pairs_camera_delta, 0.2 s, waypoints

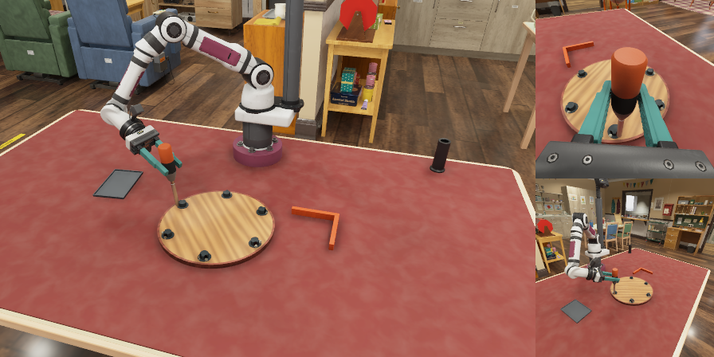R -253 -30 1103, 72 63 -29, -66 47 -59, 34. Camera 724, 1 -84 -54

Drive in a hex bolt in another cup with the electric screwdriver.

position x=-7 y=+8 z=-7 rotation rx=+3.6 ry=+1.6 rz=-1.9 grip=-10
